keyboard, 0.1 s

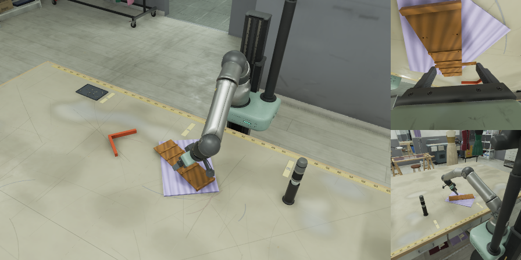R 10 948 922, -35 83 43, -78 1 -63, 96. Base. Camera 1030, 3 65 76, 100 -5 0

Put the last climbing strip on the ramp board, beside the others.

> d14 f6 s7 i2 j2 x8
